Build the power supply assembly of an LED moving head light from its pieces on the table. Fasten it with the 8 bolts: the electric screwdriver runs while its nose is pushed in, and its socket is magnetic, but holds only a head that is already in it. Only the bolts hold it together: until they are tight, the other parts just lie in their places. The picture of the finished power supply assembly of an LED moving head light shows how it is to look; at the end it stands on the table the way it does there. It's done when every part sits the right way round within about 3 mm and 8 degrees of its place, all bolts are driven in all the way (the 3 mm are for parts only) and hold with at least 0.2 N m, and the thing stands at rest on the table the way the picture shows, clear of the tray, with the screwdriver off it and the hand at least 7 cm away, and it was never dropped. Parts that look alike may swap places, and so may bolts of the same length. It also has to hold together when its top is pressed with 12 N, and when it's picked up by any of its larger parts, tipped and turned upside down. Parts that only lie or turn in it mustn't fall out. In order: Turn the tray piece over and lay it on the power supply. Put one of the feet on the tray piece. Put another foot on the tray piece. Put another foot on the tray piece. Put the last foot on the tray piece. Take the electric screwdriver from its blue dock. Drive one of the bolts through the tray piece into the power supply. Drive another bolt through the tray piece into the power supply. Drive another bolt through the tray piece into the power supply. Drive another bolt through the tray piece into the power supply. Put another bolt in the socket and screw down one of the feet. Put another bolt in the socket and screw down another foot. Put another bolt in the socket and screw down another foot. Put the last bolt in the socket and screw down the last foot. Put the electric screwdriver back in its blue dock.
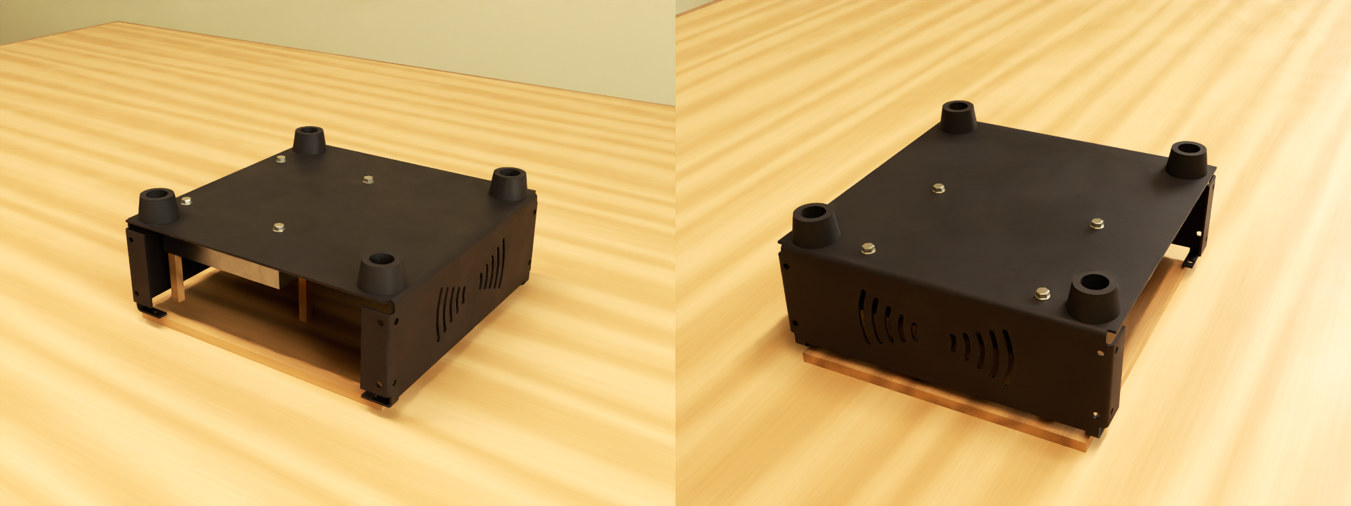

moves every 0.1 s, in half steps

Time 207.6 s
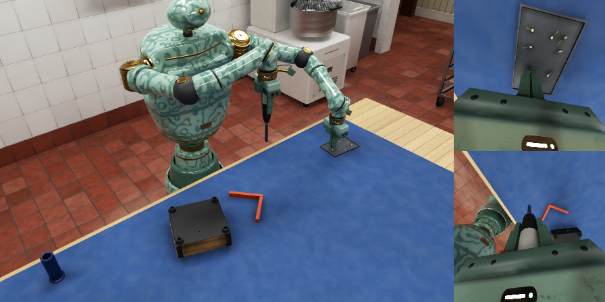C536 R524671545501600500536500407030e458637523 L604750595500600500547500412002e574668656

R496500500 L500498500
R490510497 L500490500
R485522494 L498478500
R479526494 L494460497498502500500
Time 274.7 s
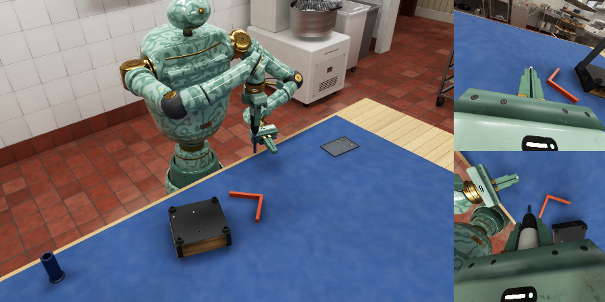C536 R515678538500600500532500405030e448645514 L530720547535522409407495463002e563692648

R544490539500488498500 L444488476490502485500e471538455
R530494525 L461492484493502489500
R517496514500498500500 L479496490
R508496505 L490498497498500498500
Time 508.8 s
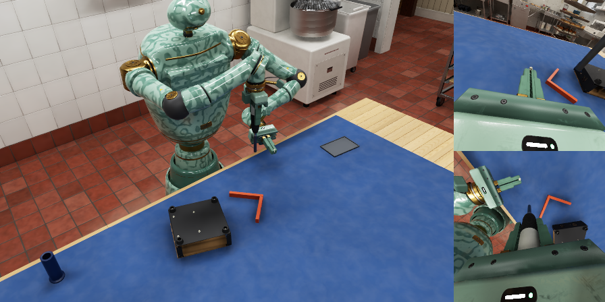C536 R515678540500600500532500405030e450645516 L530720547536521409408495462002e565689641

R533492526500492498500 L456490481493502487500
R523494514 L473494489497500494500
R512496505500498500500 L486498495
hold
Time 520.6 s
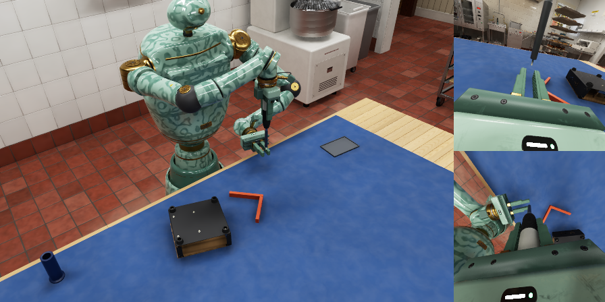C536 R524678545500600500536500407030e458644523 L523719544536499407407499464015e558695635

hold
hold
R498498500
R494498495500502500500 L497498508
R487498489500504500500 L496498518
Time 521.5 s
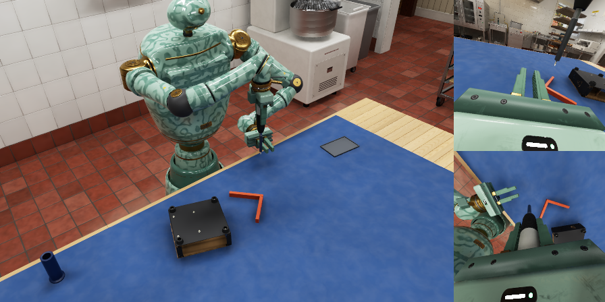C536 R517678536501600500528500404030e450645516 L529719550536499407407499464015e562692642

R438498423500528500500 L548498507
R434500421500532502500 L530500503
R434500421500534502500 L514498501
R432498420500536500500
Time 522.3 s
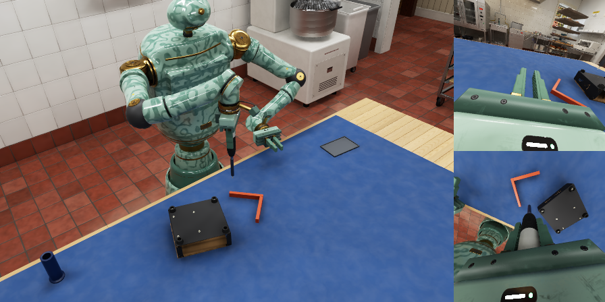C536 R490679502500600500476500403030e420644501 L537719551536499407407499464015e565688646

R434498419500542500500
R434496419500542500500
R434498421498540500500
R434498421498540502500
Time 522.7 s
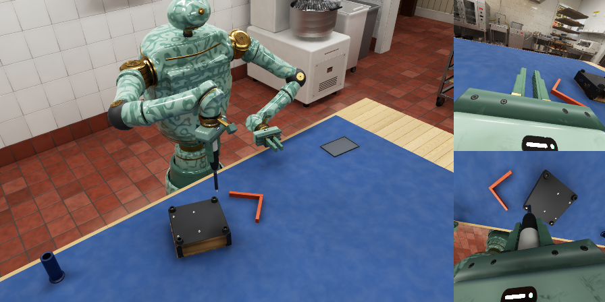C536 R476679484501600500448500415030e407644499 L537719551536499407407499464015e565688646

R434500421500538502500
R434500421500536500500
R434500421498534500500
R436498423498532500500
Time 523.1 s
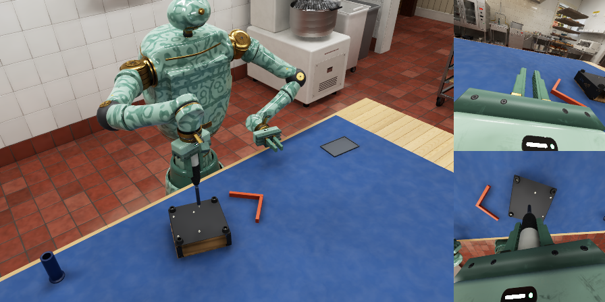C536 R461680467500600500427500432030e399643499 L537719551536499407407499464015e565688646

R438502425500528500500
R441506427500524500500
R452514441498516502500
R466522458498510502500
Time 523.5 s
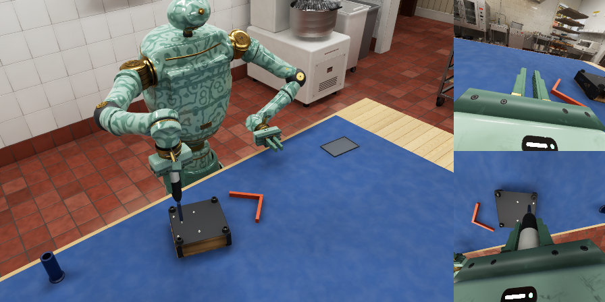C536 R449682452500600500416500446030e397644499 L537719551536499407407499464015e565688646

R482524478
R495520493498502500500
R500510500
hold
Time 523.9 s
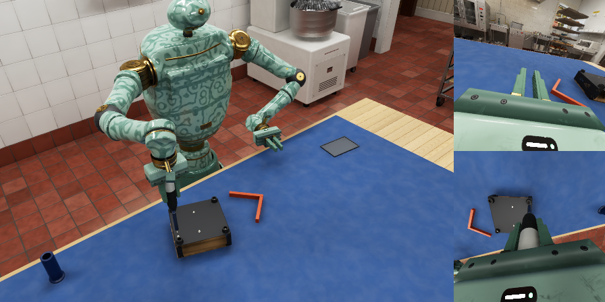C536 R447686449500600499414500449030e397647499 L537719551536499407407499464015e565688646

hold
hold
hold
hold
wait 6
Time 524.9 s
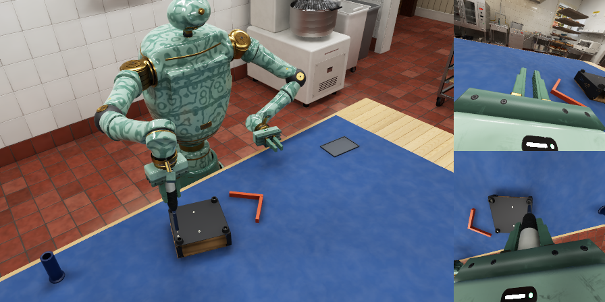C536 R447686449500600499414500448030e397647499 L537719551536499407407499464015e565688646

hold
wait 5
R500498502
R500502502
R500508500
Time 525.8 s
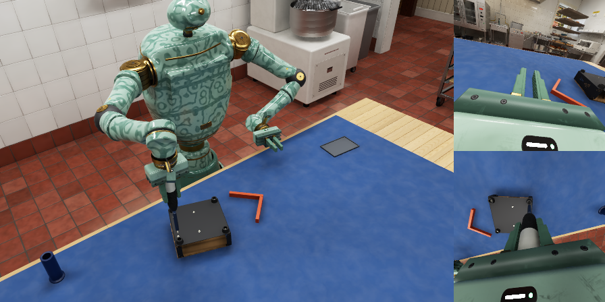C536 R447687449500600499414500448030e397647499 L537719551536499407407499464015e565688646

R500514500
R500520500
R500526500
R500528500
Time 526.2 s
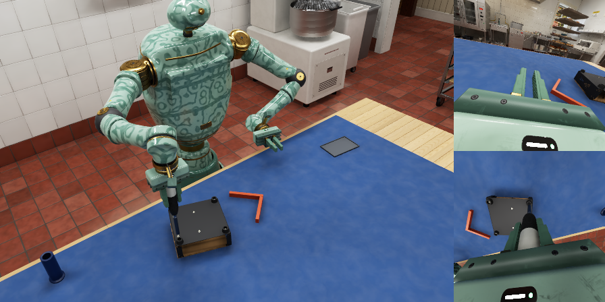C536 R447691448500600499414500448030e397650500 L537719551536499407407499464015e565688646

R502522500
R502516500
R500510502
R498506502
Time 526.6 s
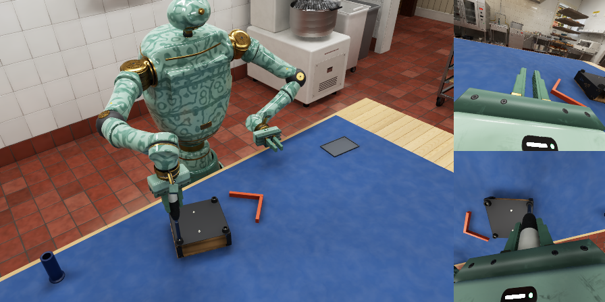C536 R447696448500600499414500448030e397652500 L537719551536499407407499464015e565688646

R498504502
R498504502
R500504502
hold
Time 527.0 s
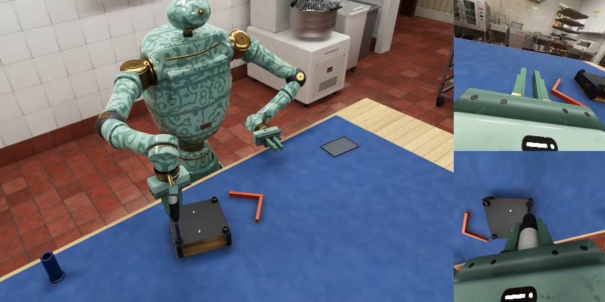C536 R447697448500600499414500448030e397653500 L537719551536499407407499464015e565688646

hold
hold
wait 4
R500502500
R500504502
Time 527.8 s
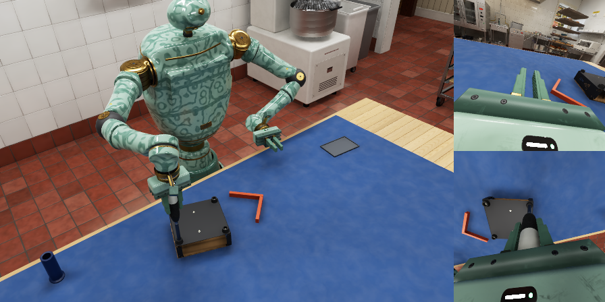C536 R447698448500600499414500448030e397653500 L537719551536499407407499464015e565688646

hold
R498504502
R496504500
R496506500502500500500
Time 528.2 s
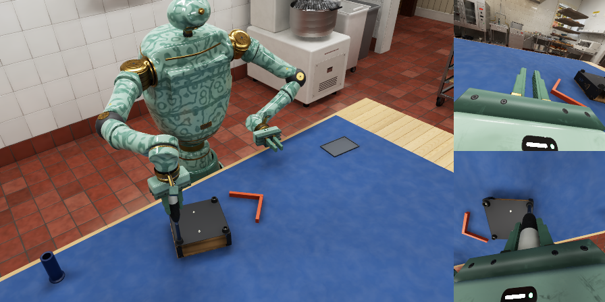C536 R447698448500600499414500448030e396653500 L537719551536499407407499464015e565688646

hold
R498506500
R500504500
R500506500
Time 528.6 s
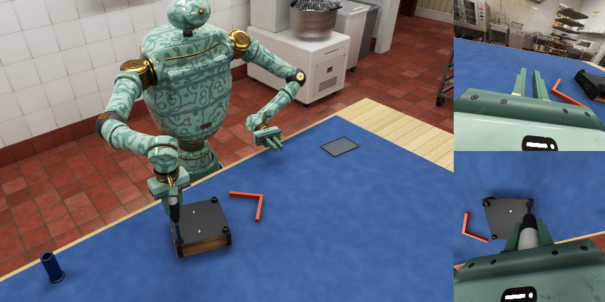C536 R447698448501600499414500448030e397654500 L537719551536499407407499464015e565688646

R500506502
hold
hold
hold
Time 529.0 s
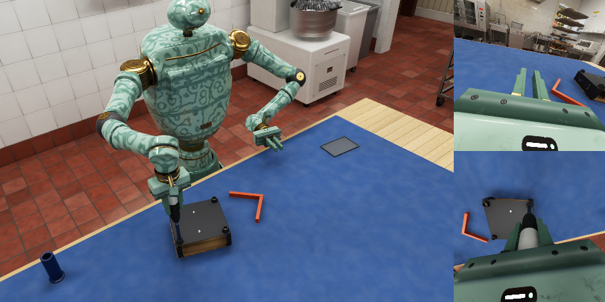C536 R447698448500600499414500448030e397654500 L537719551536499407407499464015e565688646

R498506500
hold
R498506502
hold
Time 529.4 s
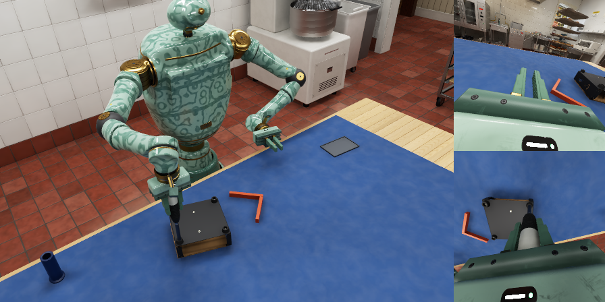C536 R447698448500600499414500448030e397654500 L537719551536499407407499464015e565688646

hold
R498506500
hold
hold
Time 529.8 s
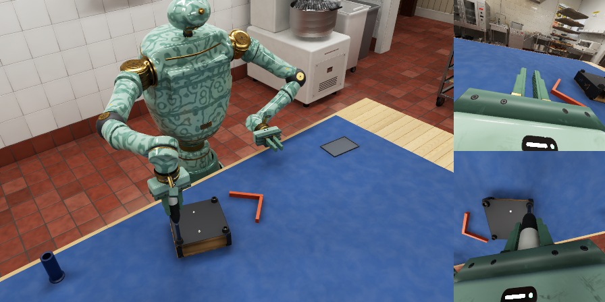C536 R447699448500600499414500448030e397654500 L537719551536499407407499464015e565688646

R498506502
hold
Re510532503
hold
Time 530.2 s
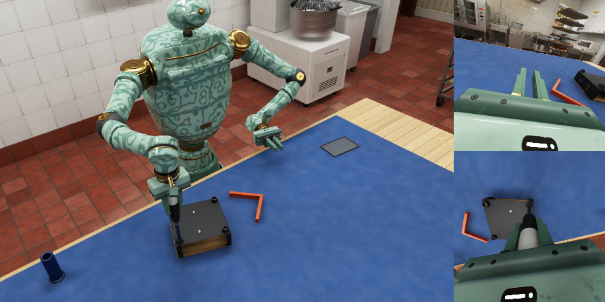C536 R447698448500600499414500448030e397656500 L537719551536499407407499464015e565688646

hold
R498508500
hold
R498510502
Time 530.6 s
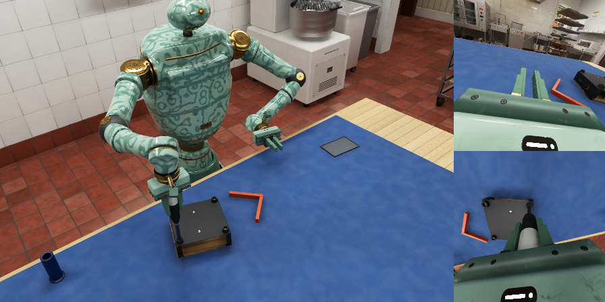C536 R447699448501600499414500448030e398658500 L537719551536499407407499464015e565688646

hold
R498510502
R498510500
hold
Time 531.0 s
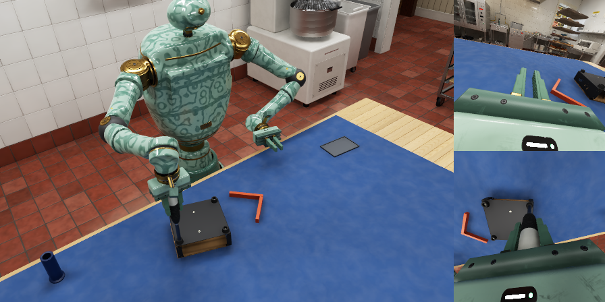C536 R447699448501600499414500448030e398658500 L537719551536499407407499464015e565688646

hold
R498510502
hold
R498510500
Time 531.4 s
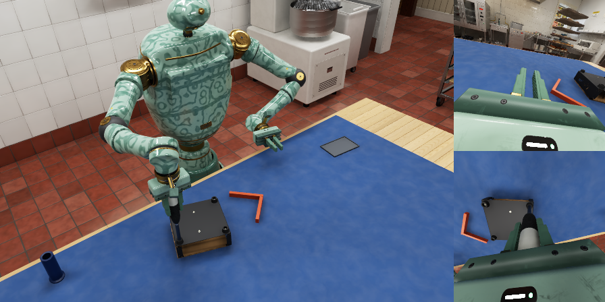C536 R447699449500600499414500448030e398658500 L537719551536499407407499464015e565688646

R498512500
hold
hold
R498510500
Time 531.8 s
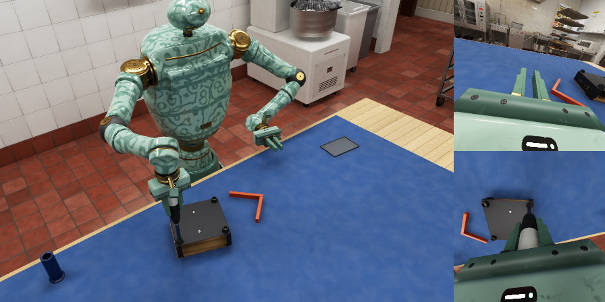C536 R447700448500600499414500448030e398658500 L537719551536499407407499464015e565688646

hold
hold
R498512502
hold
